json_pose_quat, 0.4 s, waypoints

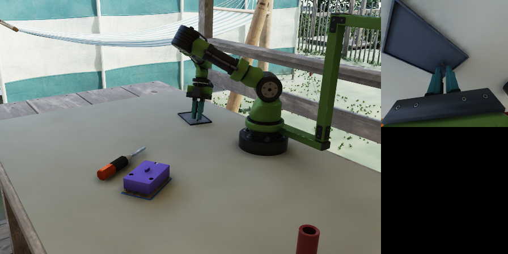R 57 -325 27, 26 19 -95, -60 80 -1, 13. Camera 923 905 548, -53 -77 -35, -83 56 1
{"arm": {"position": [0.057, -0.325, 0.027], "rotation": [0.153, -0.313, 0.936, 0.048], "gripper": 0.013}}

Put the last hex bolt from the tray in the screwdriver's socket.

{"arm": {"position": [0.056, -0.326, 0.018], "rotation": [0.151, -0.318, 0.935, 0.048]}}
